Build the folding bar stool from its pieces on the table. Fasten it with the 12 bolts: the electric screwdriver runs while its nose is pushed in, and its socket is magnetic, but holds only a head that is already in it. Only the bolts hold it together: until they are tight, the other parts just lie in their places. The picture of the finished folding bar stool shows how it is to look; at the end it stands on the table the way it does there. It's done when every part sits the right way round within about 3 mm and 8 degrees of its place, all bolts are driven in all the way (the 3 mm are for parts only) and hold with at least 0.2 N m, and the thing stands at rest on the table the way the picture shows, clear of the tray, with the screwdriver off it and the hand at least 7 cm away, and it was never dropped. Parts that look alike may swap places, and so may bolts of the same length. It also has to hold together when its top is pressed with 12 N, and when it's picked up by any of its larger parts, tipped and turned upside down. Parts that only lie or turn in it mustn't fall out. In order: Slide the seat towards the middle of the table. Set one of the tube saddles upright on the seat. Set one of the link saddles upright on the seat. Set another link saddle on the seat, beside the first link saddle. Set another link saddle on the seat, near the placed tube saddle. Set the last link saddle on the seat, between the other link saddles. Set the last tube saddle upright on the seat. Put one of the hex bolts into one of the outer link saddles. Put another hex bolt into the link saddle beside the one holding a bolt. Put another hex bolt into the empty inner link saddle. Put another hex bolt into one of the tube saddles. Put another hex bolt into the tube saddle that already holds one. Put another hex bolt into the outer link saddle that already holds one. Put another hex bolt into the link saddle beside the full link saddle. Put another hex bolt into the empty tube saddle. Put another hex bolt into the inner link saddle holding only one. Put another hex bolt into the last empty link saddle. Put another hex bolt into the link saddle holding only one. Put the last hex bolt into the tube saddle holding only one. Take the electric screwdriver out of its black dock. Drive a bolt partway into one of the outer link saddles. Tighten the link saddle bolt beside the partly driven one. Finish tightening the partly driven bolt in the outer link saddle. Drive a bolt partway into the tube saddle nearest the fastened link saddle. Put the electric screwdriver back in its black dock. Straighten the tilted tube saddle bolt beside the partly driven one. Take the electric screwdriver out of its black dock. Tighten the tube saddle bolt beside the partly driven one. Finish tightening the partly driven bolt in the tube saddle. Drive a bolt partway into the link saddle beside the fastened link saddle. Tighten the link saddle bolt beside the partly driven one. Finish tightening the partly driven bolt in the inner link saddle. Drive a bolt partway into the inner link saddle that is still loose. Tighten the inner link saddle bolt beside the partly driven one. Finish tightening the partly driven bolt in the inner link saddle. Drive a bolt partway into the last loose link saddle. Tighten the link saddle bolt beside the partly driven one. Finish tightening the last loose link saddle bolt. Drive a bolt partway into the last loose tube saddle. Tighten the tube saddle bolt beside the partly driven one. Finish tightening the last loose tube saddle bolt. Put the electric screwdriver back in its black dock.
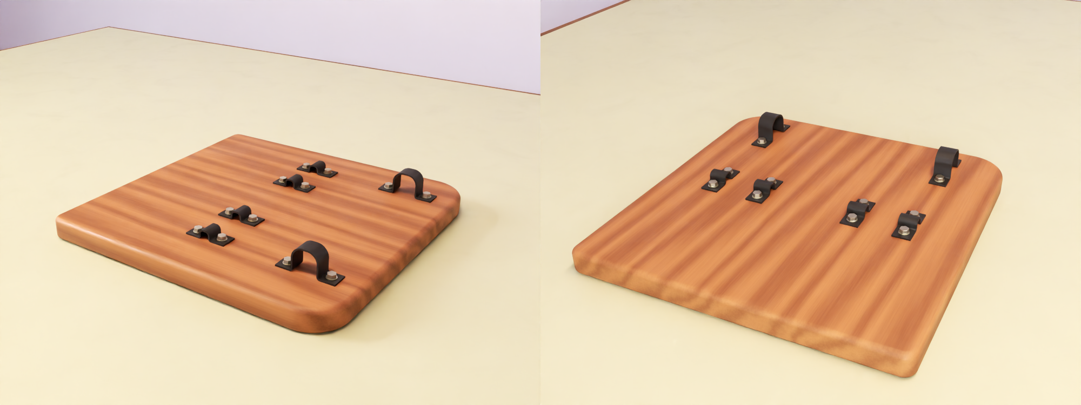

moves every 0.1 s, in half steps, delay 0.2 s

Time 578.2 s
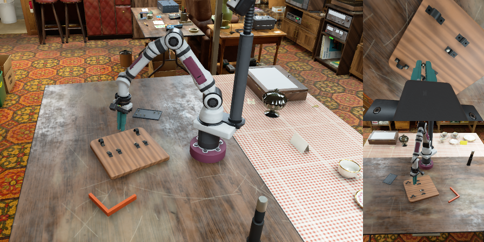C532 R433714562489599502588511455008

R558534414496506489500
R557540428499506487500
R550546448498506489500
R534548468497504493500
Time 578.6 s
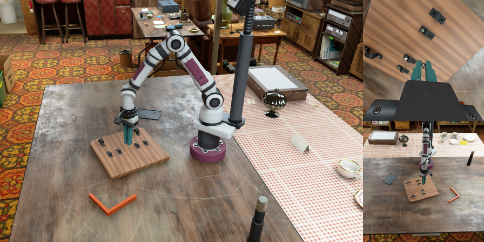C532 R444720544495600501587505451008

R518542485499502496500
R507524495
hold
hold
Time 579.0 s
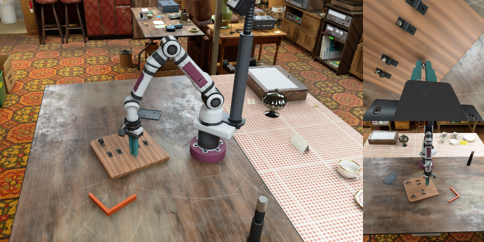C532 R450729538500600501586500448008

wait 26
R500502500
R500506500
R500512500
R500514500
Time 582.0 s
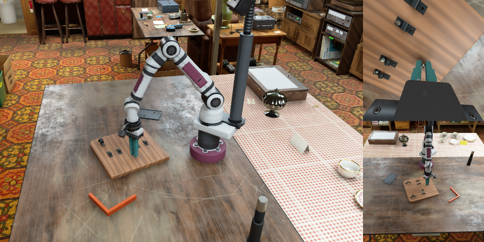C532 R450729538500600501586500448008

R500512500
hold
hold
hold
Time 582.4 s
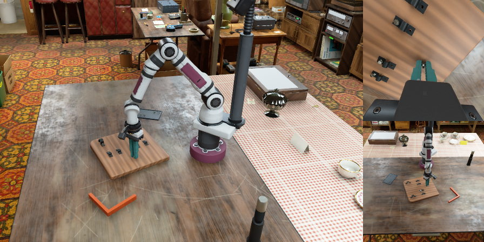C532 R450732538500600501586500449008

hold
hold
hold
R500502500500500500514
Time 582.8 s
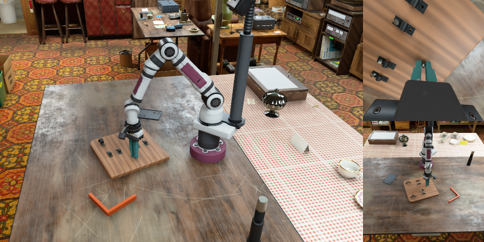C532 R450732538500600501586500449008

R500502500500500500505
hold
hold
R502502500
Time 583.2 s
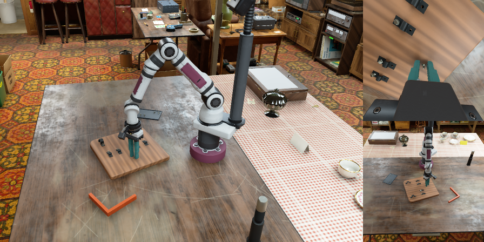C532 R450732538500600501586500449021

hold
hold
hold
hold
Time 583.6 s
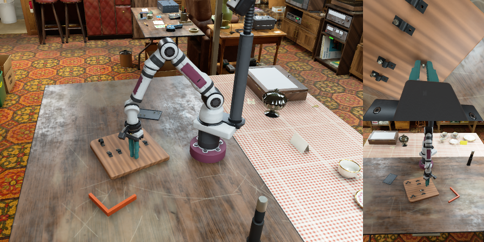C532 R450732538500600500586500448013

hold
hold
hold
hold
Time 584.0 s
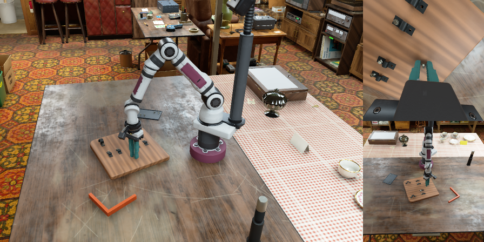C532 R450732538500600500586500448013

hold
hold
hold
hold
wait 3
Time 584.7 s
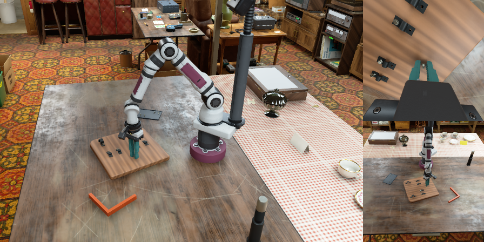C532 R450732538500600500586500448013

hold
hold
hold
hold
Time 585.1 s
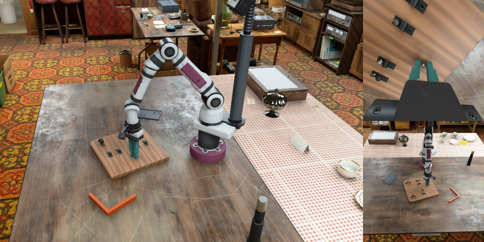C532 R450732538500600500586500448013

hold
hold
hold
hold
hold
